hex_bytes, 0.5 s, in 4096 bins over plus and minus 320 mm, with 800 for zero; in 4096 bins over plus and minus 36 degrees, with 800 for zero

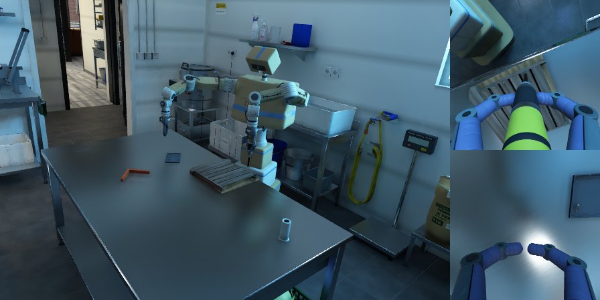R -365 802 2220, 1 100 -1, -1 -1 -100, 6, tips 0 -11 130, 0 11 130. L 198 714 1835, 1 100 0, 31 0 -95, 25, tips 0 22 130, 0 -20 131. Base. Camera 894, 3 37 93, 100 -7 0

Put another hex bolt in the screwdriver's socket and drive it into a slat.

800800800800800800F3D8008008008008008008007FD836800800800EAA800800800800800800800800800
